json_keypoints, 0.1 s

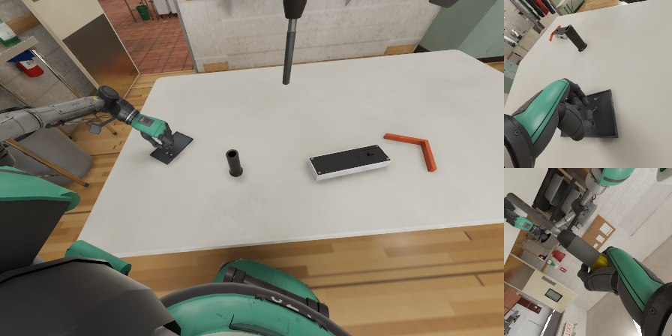R 447 124 512, 56 82 -8, -83 56 -7, 0, tips 35 61 104, 20 35 71, 5 35 71, -9 30 66, -21 29 64. L 430 509 22, 0 -3 -100, -17 98 -3, 2, tips 17 -35 107, 18 -59 108, 6 -43 74, -10 -40 66, -21 -39 60. Base. Head 20 46. Camera 145 28 488, 52 24 -82, 34 -94 -6
{"right": {"points": [379.7, 25.7, 522.1, 455.7, 118.6, 513.0, 439.2, 129.8, 511.5], "thumb": [35.1, 60.9, 104.1], "index": [19.7, 35.1, 71.2], "middle": [5.4, 34.6, 70.8], "ring": [-9.0, 30.4, 65.9], "little": [-21.5, 29.3, 63.7]}, "left": {"points": [429.9, 512.7, 141.7, 428.5, 519.3, 21.4, 432.2, 498.1, 22.1], "thumb": [17.3, -34.8, 106.5], "index": [18.2, -59.1, 107.9], "middle": [6.2, -43.5, 74.2], "ring": [-9.9, -40.0, 66.0], "little": [-21.4, -39.2, 59.6]}, "base": [0.0, 0.0, 0.000], "head": [0.348, 0.804]}

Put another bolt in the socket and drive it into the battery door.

{"right": {"points": [379.3, 25.5, 523.3, 455.4, 118.4, 513.5, 438.8, 129.6, 512.1], "thumb": [34.2, 63.7, 102.7], "index": [21.3, 44.1, 57.2], "middle": [4.8, 44.6, 53.9], "ring": [-10.1, 42.4, 52.0], "little": [-21.7, 38.3, 46.8]}, "left": {"points": [429.1, 512.5, 138.8, 427.7, 518.9, 18.5, 431.5, 498.0, 19.2], "thumb": [17.2, -35.0, 106.3], "index": [18.1, -59.3, 108.0], "middle": [6.2, -43.5, 74.3], "ring": [-9.9, -40.0, 66.1], "little": [-21.2, -39.2, 59.7]}, "base": [0.0, -0.1, 0.000], "head": [0.348, 0.805]}
